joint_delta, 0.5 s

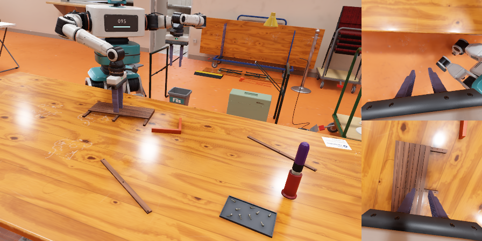R joints 92 21 -110 60 -78 74 -14, 589 -177 46, 0 0 -100, 77 -63 0, 44. L joints 99 61 -89 122 -81 96 22, 374 251 178, 0 0 -100, -64 -77 0, 44. Torso joints 312. Base. Camera 1730 -525 570, -76 47 -44, 50 86 7

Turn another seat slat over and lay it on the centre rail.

R512502505503505515500501 B500500500
